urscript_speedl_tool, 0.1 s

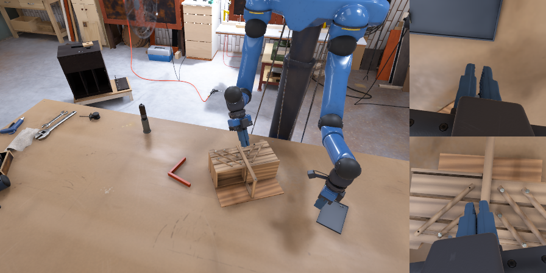R 171 752 794, 25 83 -50, -88 -2 -48, 6. L 452 865 558, -13 99 3, -62 -6 -78, 10. Base. Camera 948, -1 67 75, 100 1 0

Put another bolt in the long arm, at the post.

speedl(in_tool([-0.140, -0.016, -0.028, -0.13, -0.41, 0.33]), a=5) # right
rq_move(254) # right
speedl(in_tool([0.145, -0.145, 0.056, 0.32, 0.65, -0.07]), a=5) # left
rq_move(228) # left
set_base([0.000, 0.000, 0.00])
